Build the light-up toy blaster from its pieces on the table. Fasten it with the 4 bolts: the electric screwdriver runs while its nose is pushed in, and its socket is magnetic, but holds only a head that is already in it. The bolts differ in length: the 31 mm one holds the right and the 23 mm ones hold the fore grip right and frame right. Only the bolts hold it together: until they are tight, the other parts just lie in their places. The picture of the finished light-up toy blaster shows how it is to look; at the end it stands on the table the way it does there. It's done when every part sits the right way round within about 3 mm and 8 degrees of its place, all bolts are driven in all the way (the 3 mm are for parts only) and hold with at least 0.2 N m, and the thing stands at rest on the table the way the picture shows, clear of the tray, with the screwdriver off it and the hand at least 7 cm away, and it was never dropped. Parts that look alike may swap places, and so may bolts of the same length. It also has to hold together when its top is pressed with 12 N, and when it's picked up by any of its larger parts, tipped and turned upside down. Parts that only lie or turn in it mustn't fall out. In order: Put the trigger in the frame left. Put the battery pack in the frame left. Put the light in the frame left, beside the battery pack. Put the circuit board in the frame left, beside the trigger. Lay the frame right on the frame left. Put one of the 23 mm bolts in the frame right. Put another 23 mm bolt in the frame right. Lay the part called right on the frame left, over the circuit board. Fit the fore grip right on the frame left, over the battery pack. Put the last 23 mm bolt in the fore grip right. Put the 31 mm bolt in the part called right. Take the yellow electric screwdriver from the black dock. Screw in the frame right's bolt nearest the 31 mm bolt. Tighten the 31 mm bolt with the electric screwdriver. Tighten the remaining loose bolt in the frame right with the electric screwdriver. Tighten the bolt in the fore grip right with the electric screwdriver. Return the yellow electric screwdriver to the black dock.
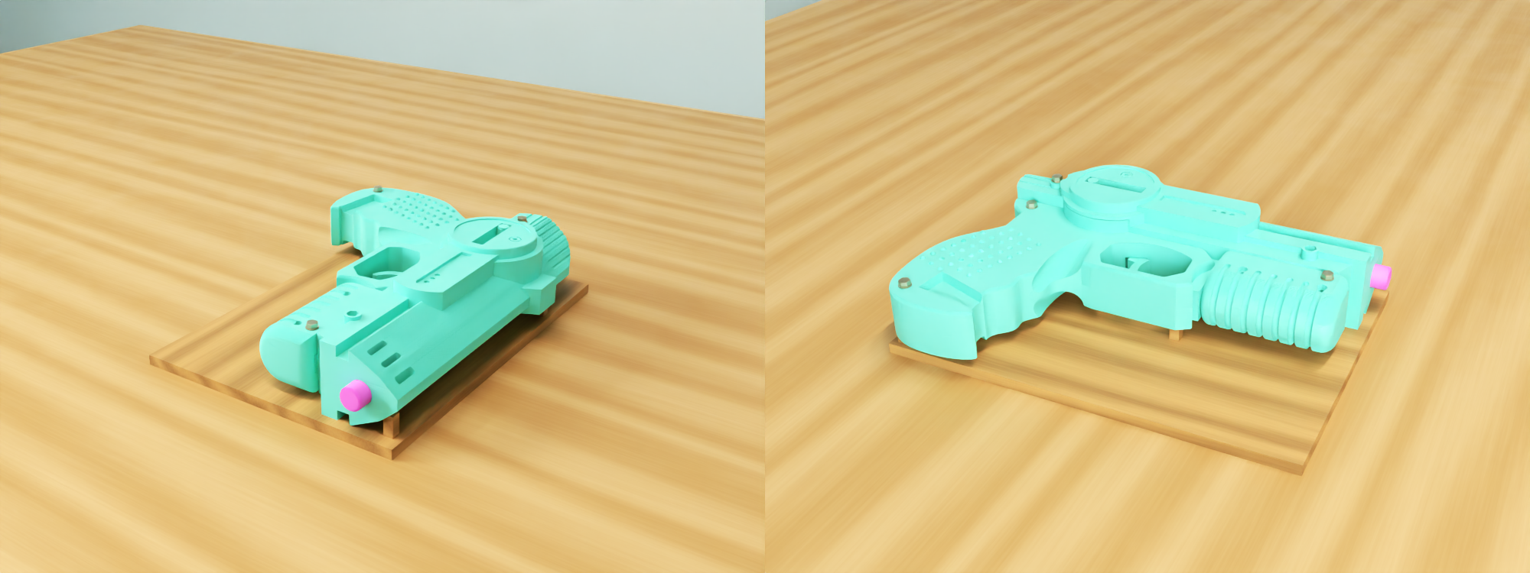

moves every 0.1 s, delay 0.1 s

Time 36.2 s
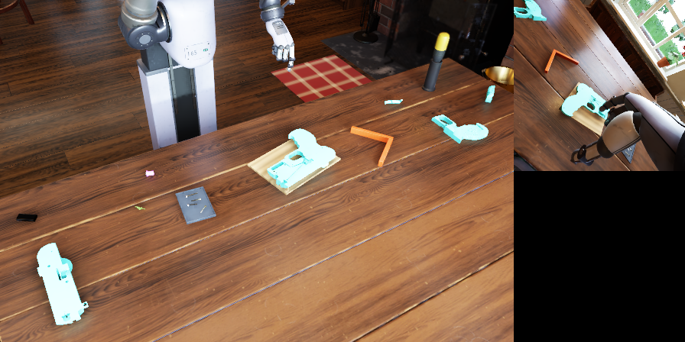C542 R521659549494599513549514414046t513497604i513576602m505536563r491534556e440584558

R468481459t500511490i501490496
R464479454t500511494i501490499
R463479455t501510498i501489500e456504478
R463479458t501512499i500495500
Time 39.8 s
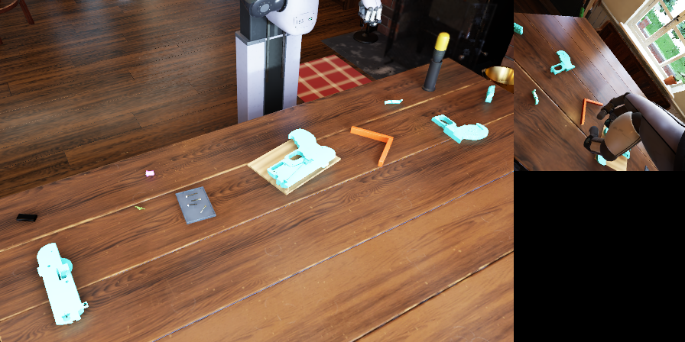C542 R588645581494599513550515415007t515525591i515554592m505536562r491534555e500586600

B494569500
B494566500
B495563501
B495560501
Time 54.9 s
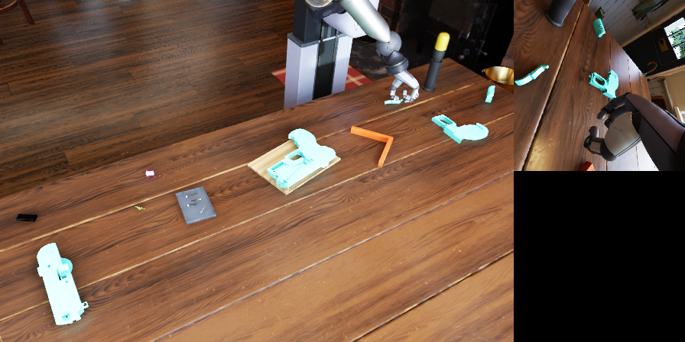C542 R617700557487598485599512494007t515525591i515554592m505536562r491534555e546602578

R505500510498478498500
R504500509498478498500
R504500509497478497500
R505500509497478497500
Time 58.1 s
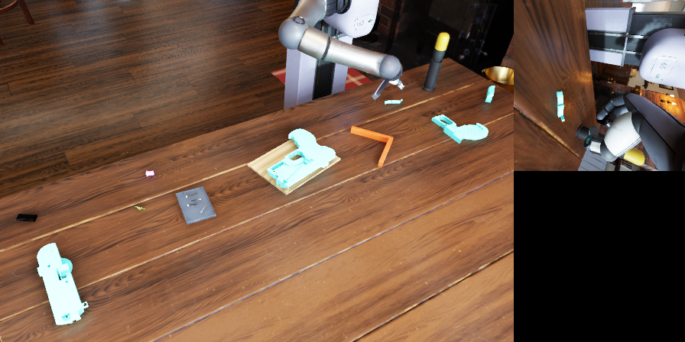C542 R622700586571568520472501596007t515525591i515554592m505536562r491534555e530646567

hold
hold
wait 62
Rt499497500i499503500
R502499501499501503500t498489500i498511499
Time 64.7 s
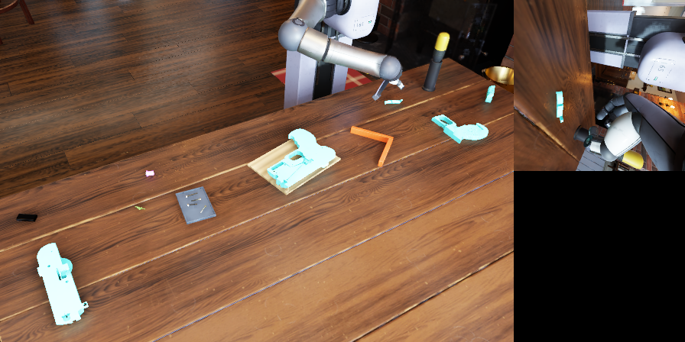C542 R622700587571567521471501596007t515525591i515554592m505536562r491534555e530647567

R504499502499503507500t498486502i498516501
R507498503498505511500t499489501
R509498503497506514500t499492501
R511498504497507517500t500496500i500502500
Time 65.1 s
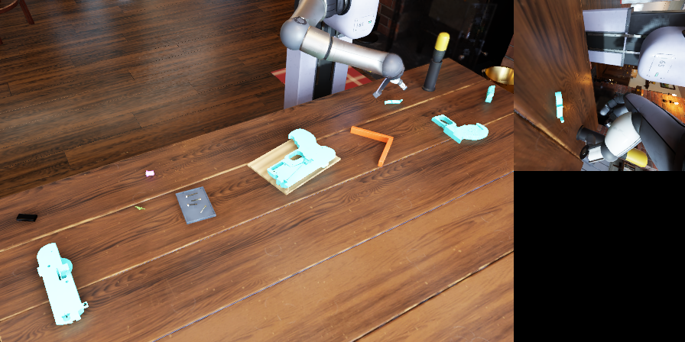C542 R623700587567572518474500596028t513512592i513569593m505536562r491534555e532646566

R512498504497508519500
R512499505497508519500
R512499505497508519500
R512499505497508520500
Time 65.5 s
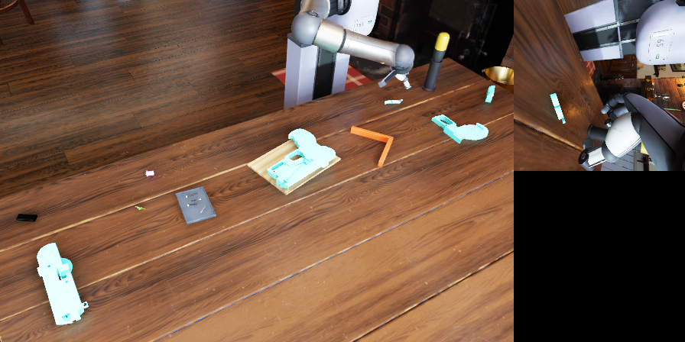C542 R626701588551586510483499598032t513508592i513570593m505536562r491534555e540640564

R512499504498508520500
R512499505499508520500
R513499505499508519500e534489500
R512501505499508519500
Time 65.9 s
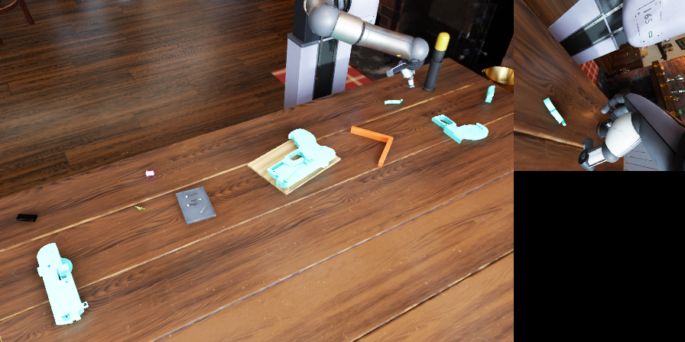C542 R629701589529596504493498600032t513508592i513570593m505536562r491534555e552633563

R511505504499507518500
R509510503499506515500
R508513503500505511500
R504516502500503507500
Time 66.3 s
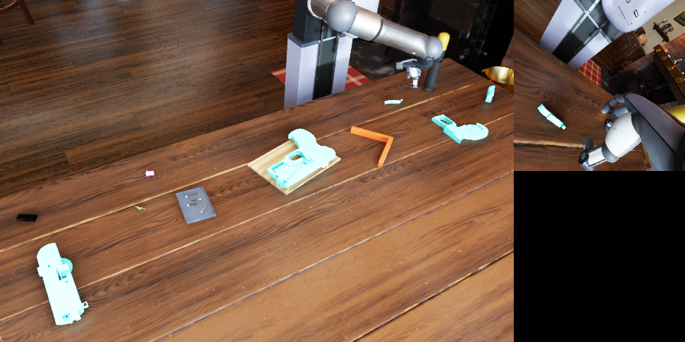C542 R632703590507600501502499600032t513508592i513570593m505536562r491534555e563631564

R501517501
R500512501
hold
hold
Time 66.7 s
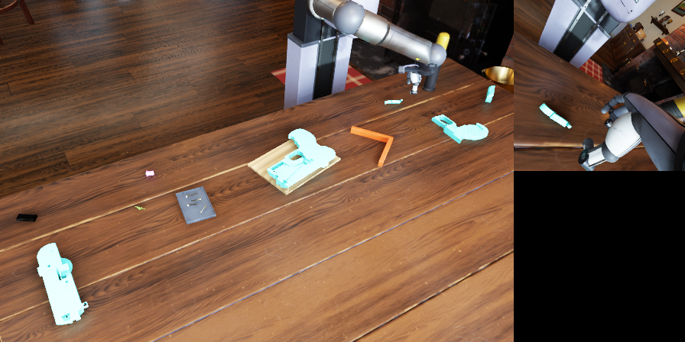C542 R633708590501600501505499600032t513508592i513570593m505536562r491534555e568633564

hold
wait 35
R499500501
R494504501
R486508501
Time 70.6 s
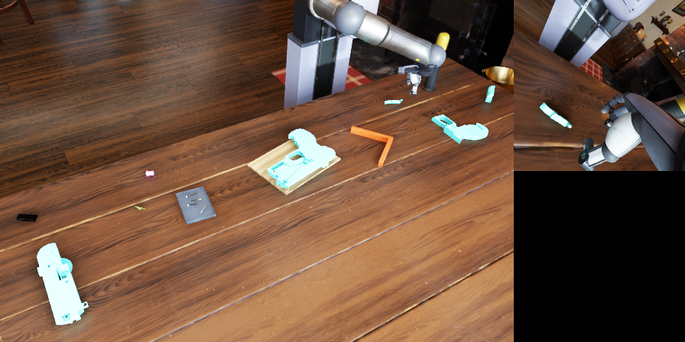C542 R633708590501600501505499600032t513508592i513571593m505536562r491534555e568633564

R480514501
R477517501
R480518502
R485517503
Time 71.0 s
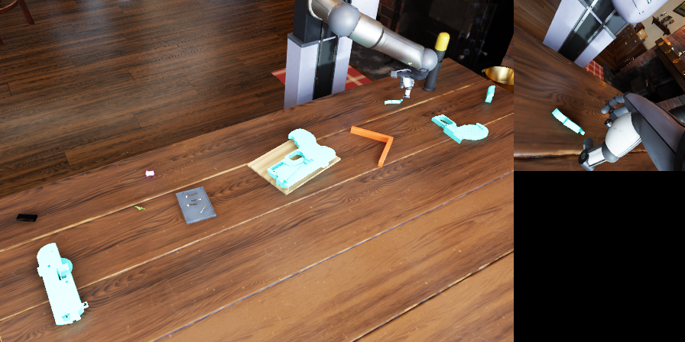C542 R627713590502600501505499600032t513508592i513571593m505536562r491534555e563634563

R491515502500501500500
R495513501
R498510500
R499507500
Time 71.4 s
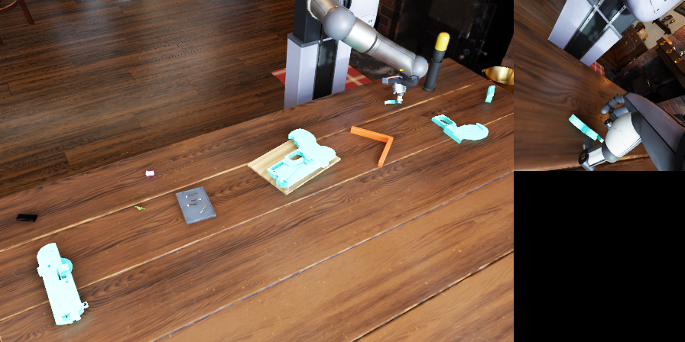C542 R623719591502600501506499600032t513508592i513571593m505536562r491534555e561637562

R500505501
R500502501
hold
hold
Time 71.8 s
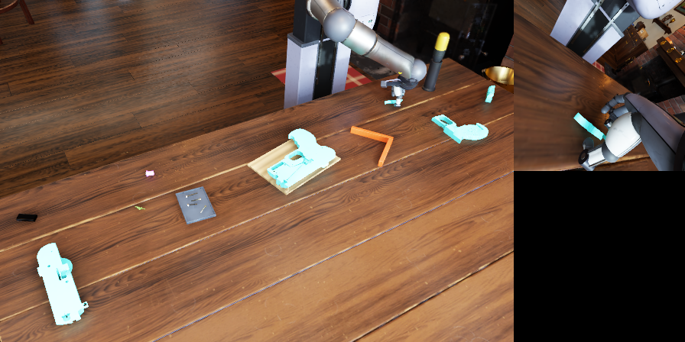C542 R622721591502600501506499600032t513508592i513571593m505536562r491534555e561638562

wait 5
R500499503
R500499504
R500499505
R500500504
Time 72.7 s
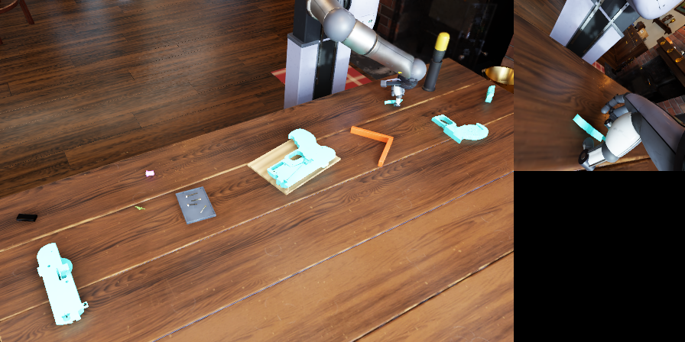C542 R622721592502600501506499600032t513508592i513571593m505536562r491534555e561637562

R500500504
R500500504
R500500505
R500499505
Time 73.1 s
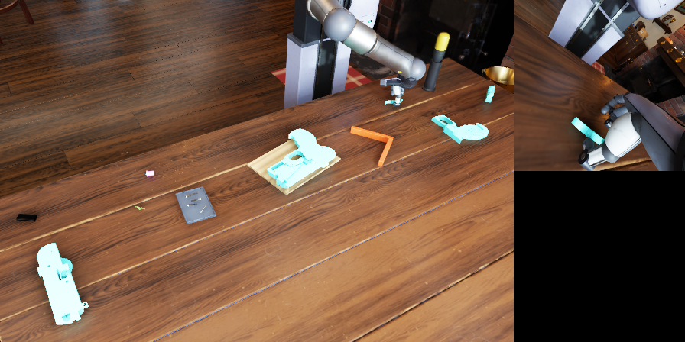C542 R622721593502600501506499600032t513508592i513571593m505536562r491534555e561637562

R500498504
R500498504
R500498503
R500498503
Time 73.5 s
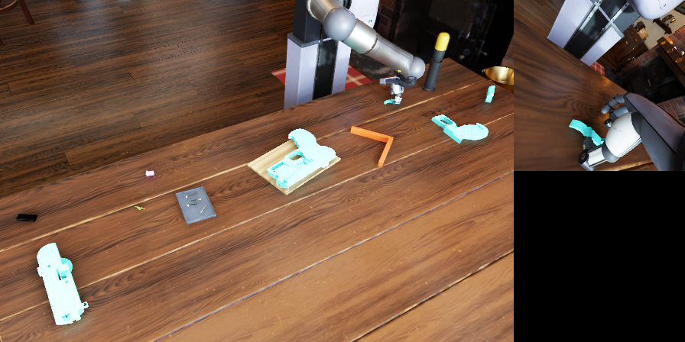C542 R622720594502600501506499600032t513508592i513571593m505536562r491534555e561637562

R500497503
R500497504
hold
R500498503
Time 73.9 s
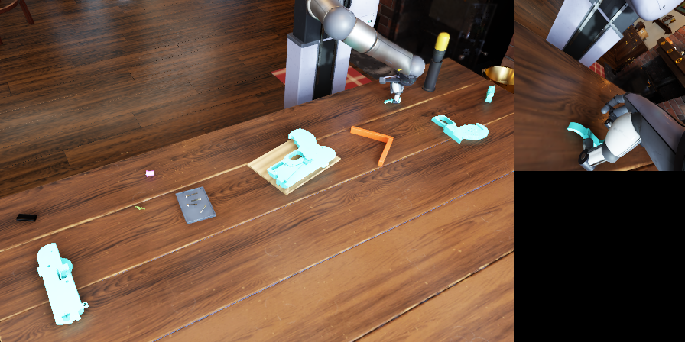C542 R622720595502600501506499600032t513508592i513571593m505536562r491534555e561636562

R501499504
R501499504e500502499
R500499505
hold
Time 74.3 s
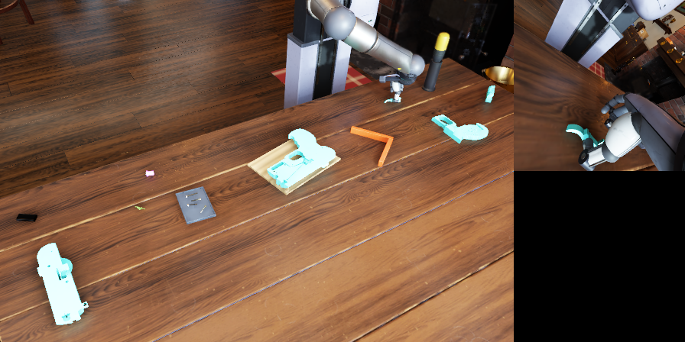C542 R622719596502600501506499600032t513508592i513571593m505536562r491534555e561636562

hold
hold
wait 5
R501499501t500504499i500495499
R501496501t501512499i501488499
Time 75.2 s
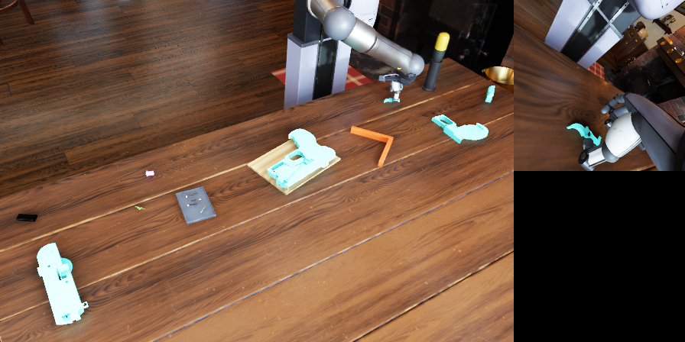C542 R622719596502600501506499600032t513508592i513570593m505536562r491534555e561636562

R502492501t501511499
R503488500i502489500
R507486498t501507499i501494499
R512484493
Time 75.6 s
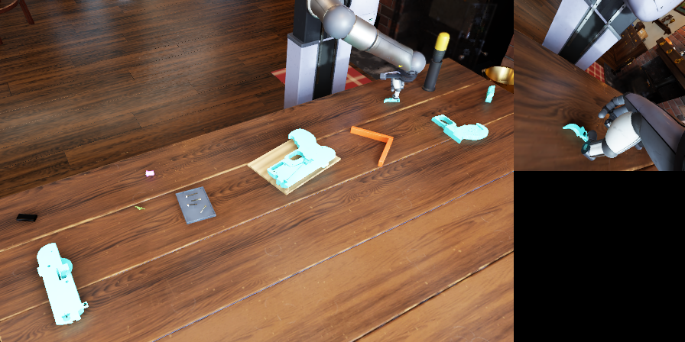C542 R623717596502600501506499600014t514520591i514557592m505536562r491534555e561635562

R517483490t499498500i500497499
R520484489t500502498i502491497m500500498r500500498
R520486490t501510495i503485493m500500497
R518489492t502517492i503485491r500500498
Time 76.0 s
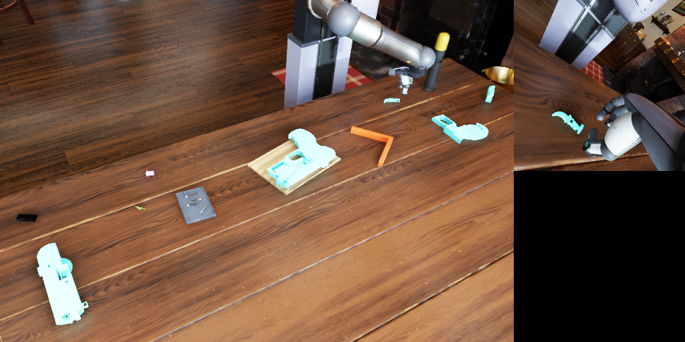C542 R628711593502600501506499600007t514523590i516549590m505536561r491534554e563633563

R514491493t500499502i498508504m500500502r500500502
R509495496t500494503
Rt500493504i498511505m500500502
hold
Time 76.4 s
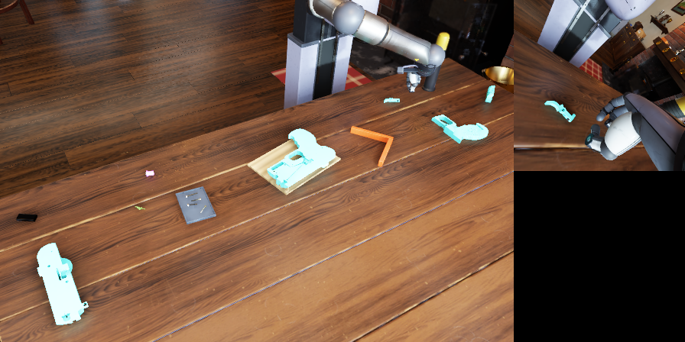C542 R633708590501600501506499600005t515527589i515552591m505536562r491534555e567633564

hold
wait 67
R499500501
R494504502
R488509504
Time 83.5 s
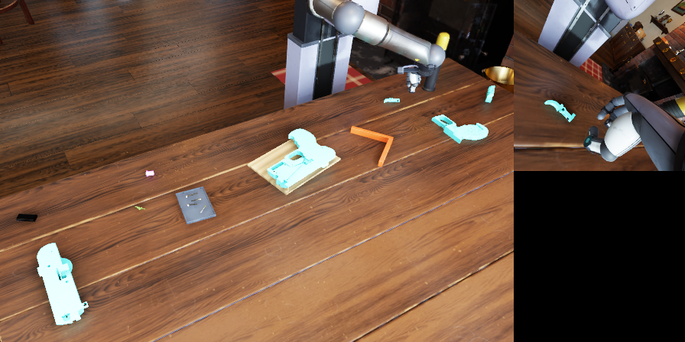C542 R633708590502600501506499600008t515525591i515554592m505536562r491534556e567633564

R481515505
R479518506499499500500
R482518505
R487517504
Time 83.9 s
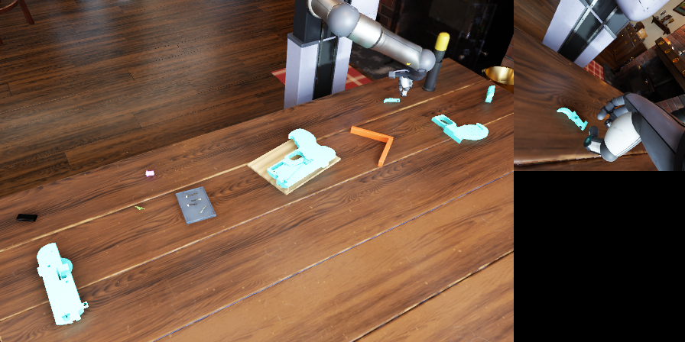C542 R626714592502600501505499600008t515525591i515554592m505536562r491534556e564634563

R492515502500500501500
R496513501
R498510501
R500508501
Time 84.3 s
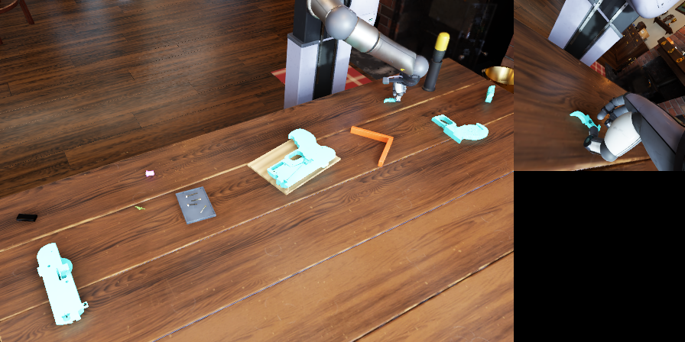C542 R623719592501600501505499600008t515525591i515554592m505536562r491534556e562636562

hold
hold
R500500501
hold
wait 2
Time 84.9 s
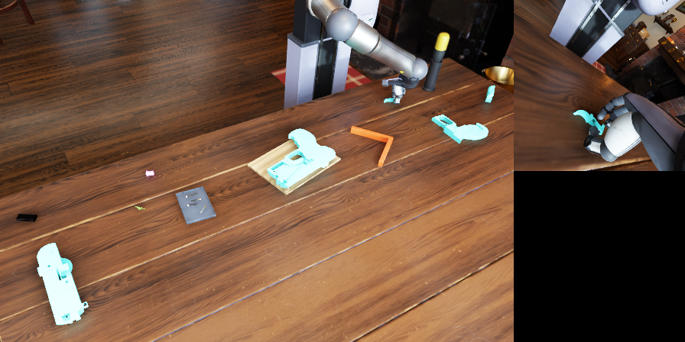C542 R623721592501600501505499600008t515525591i515554592m505536562r491534556e563637562

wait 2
R501500500
R501501500
R501502501
R501503501
R500503501
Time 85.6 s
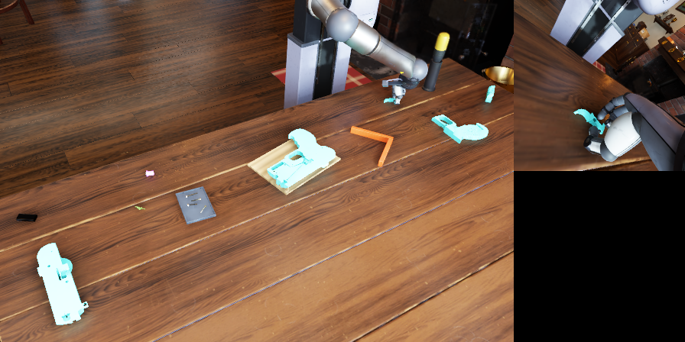C542 R623721592501600501505499600008t515525591i515554592m505536562r491534556e563638562

R500503501
R500499501
Rt499500500
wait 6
Rt501501500i500499500
R500500500t501502499i500498499r500500499
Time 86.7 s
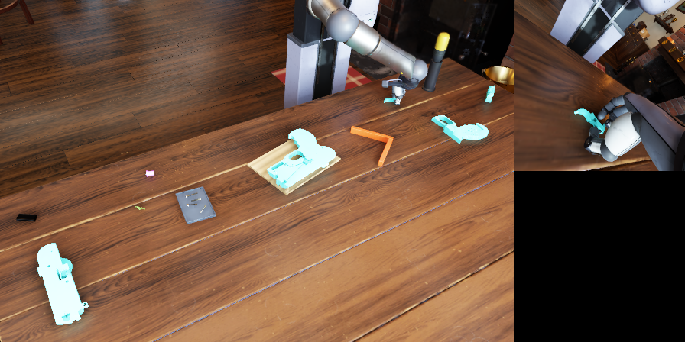C542 R623722592501600501505499600008t514525591i515554591m505536562r491534556e563638562

Rt501504498i501496498m500500498r500500498
Rm500500497r500500497
R500501501
Ri500499500m500500497r500500498
Rr500500498
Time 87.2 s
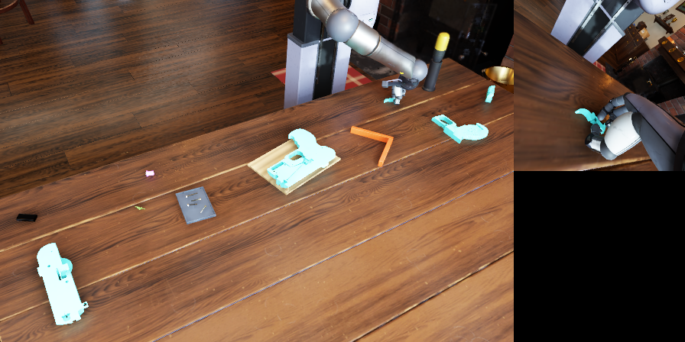C542 R623722592501600501505499600002t515528589i516550590m505536559r491534553e563638562

R501500501t500501500m500500497r500500498
Rt500502500i500498500r500500498
Rm500501498r500500498
Rt500502500i500498500r500501498
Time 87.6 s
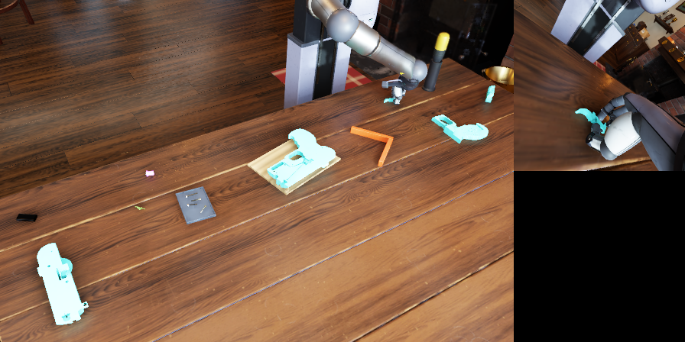C542 R623722592501600501505499600000t515530589i516549590m505536556r491534550e563638562

Rt500502500i500498500m500501499
R500500501r500501499
Rt500502500i500498500
hold
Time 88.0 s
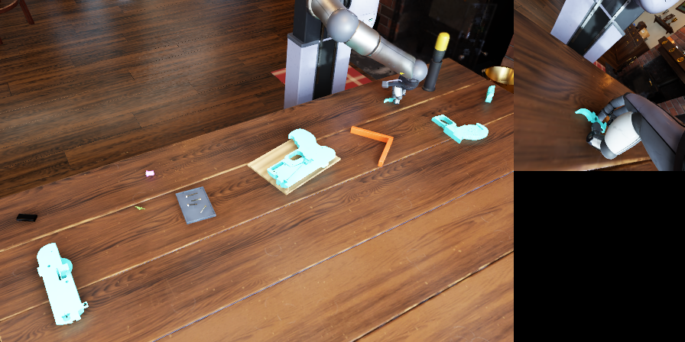C542 R623722592501600501505499600000t515531589i516548590m505537554r491535549e563638562

R500501500
hold
R500500500t500502499i500498500
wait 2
Rt500502499
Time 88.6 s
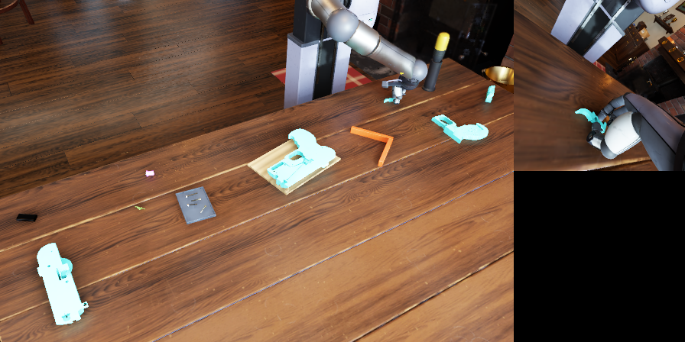C542 R623722592501600501505499600000t515532589i516548591m505537554r491536548e563638562

Ri500497499
hold
hold
Re513481504
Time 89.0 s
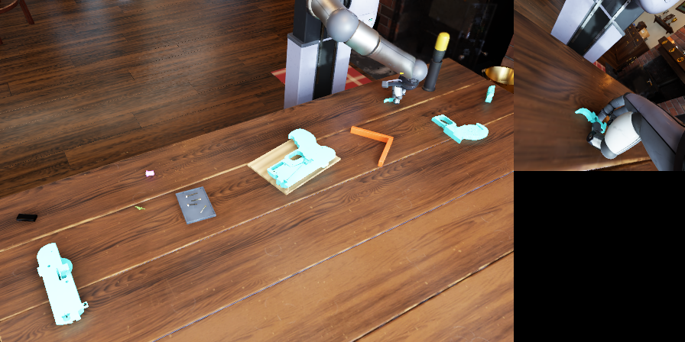C542 R623722592501600501505499600000t515532589i516547591m505537554r491536548e563638562

hold
hold
hold
hold
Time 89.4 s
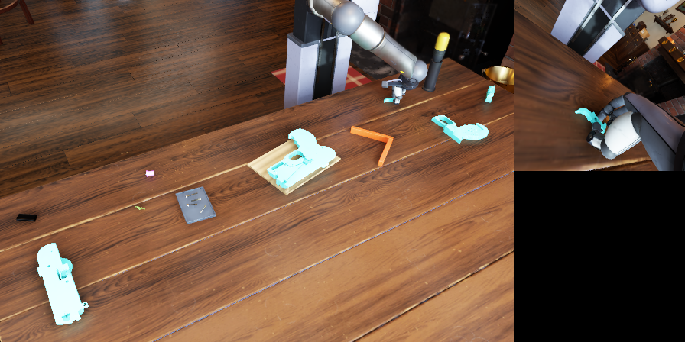C542 R623722592501600501505499600000t515532589i516547590m505537554r491536548e566633563

hold
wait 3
Rt500503500
hold
hold
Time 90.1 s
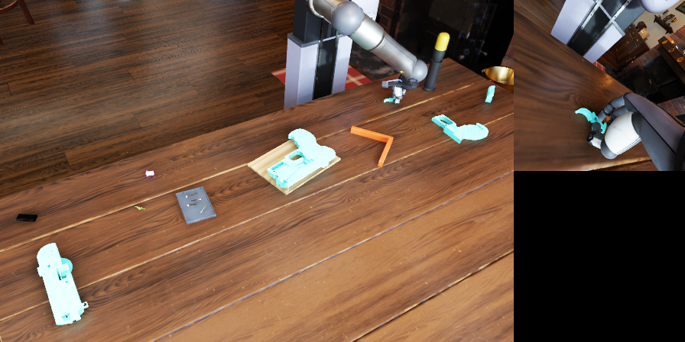C542 R623722592501600501505499600000t515532590i516547591m505537554r491536548e567633563

hold
R501493501
R501482501
R501466501i501497499
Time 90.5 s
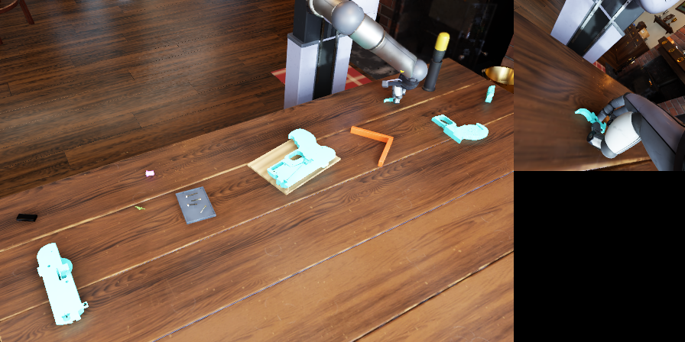C542 R623721592501600501505499600000t515532590i515547591m505537554r491536548e566633563

R500454501
R500453501t501503498i501496498
R500459501
R500473500
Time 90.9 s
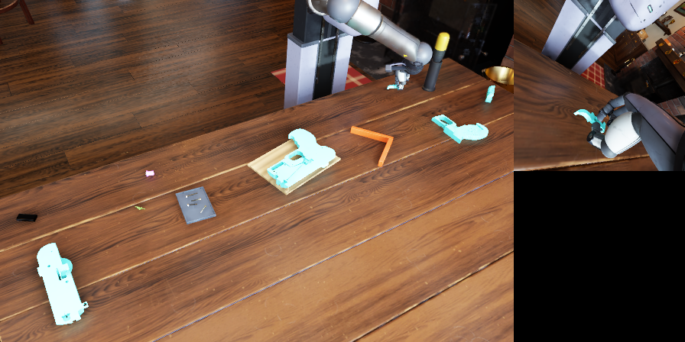C542 R623706592501600500505500600000t515532590i516547591m505537554r491536548e562625565

R501486500
hold
hold
hold
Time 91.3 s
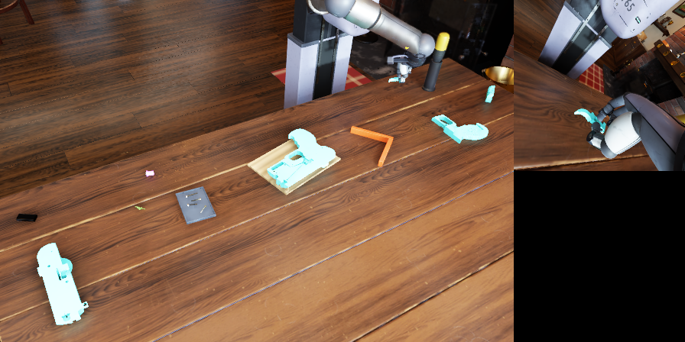C542 R624701592501600501505499600000t515532590i516547591m505537554r491536548e561621566

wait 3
B500496500
B500484500
B499468500
B498455501
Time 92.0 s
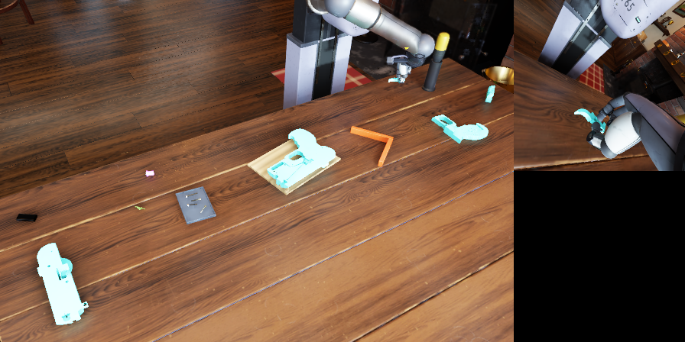C542 R622701591500600500505500600000t515532590i516547591m505537554r491536548e558621564

B498448501
B499450500
B499458500
R502499502500500500500 B499473500
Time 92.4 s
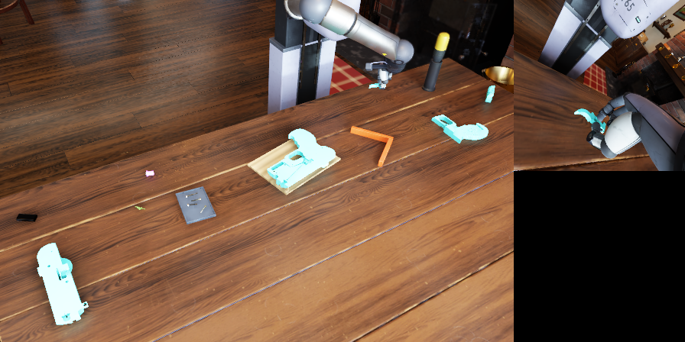C542 R603701581501600501505499600000t515532590i516547591m505537554r491536548e540621555

R503499503 B500489500
hold
hold
hold
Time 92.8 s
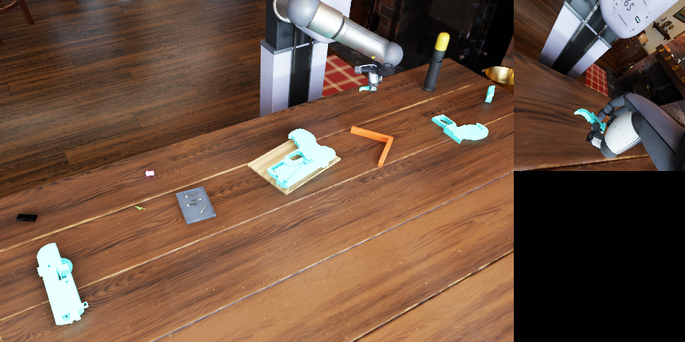C542 R597701578501600501505499600000t515532590i516547591m505537554r491536548e534621551

hold
hold
hold
hold
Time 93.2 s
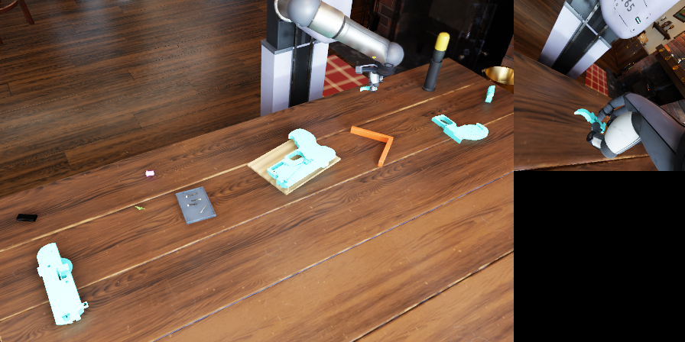C542 R597701578501600501505499600000t515532590i516547591m505537554r491536548e534621552

Rt501504499
hold
hold
hold
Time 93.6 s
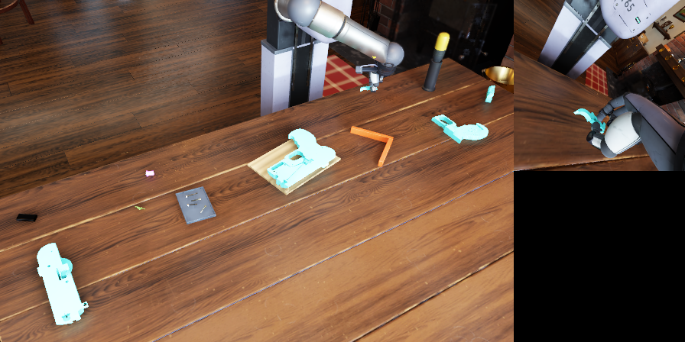C542 R597701578501600501505499600000t515532590i516547591m505537554r491536548e534621552

hold
hold
hold
R499500499
R493500492500503500500
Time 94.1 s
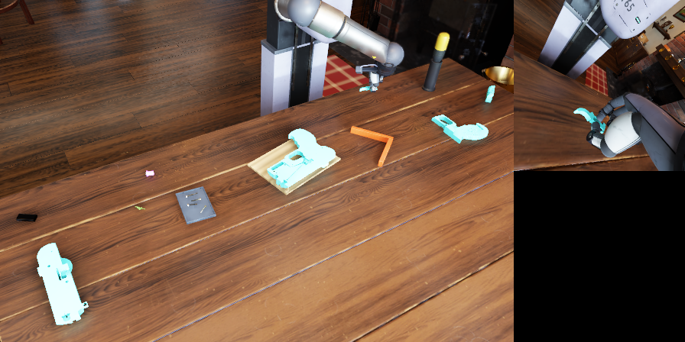C542 R597701578501600501505499600000t516532590i516547591m505537554r491536548e534621552

R485500483500506500500
R476499473500509500500
R470498465500512500500
R464499459500514500500
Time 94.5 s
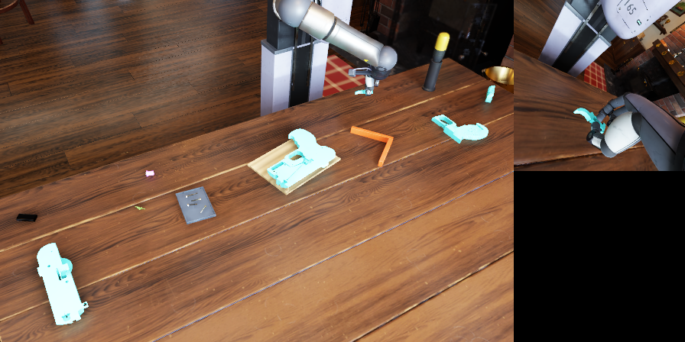C542 R591701571501600501513499599000t516532590i516547591m505537554r491536548e528622551

R461500456500515500500
R460499456500515501500
R461499457499515501500
R462498456499515501500
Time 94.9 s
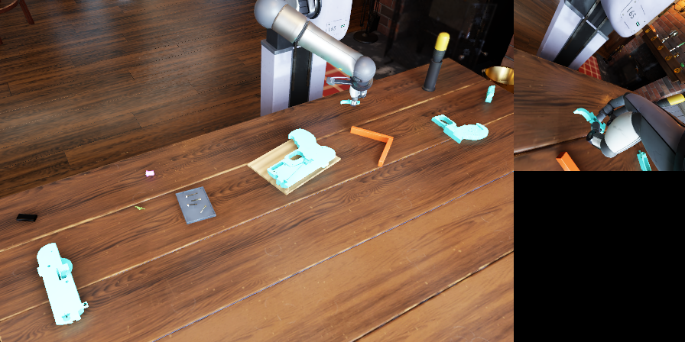C542 R577701555502600501531499595000t516532590i516547591m505537554r491536548e512623553

R462499455499515501500
R461499454500515500500
R460500453500515500500
R460500453500515500500
